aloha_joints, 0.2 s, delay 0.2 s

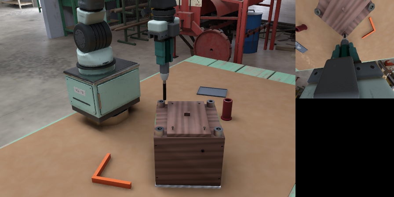R joints 4 9 1 116 0 55 -2, 379 -50 359, 0 0 -100, -1 -100 0, 29. Camera 890 -694 634, -61 66 -45, 75 66 -4
[0.071, 0.149, 0.021, 2.026, -0.006, 0.965, -0.034, 0.31]

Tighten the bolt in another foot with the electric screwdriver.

[0.071, 0.129, 0.021, 2.057, -0.005, 0.954, -0.035, 0.00]
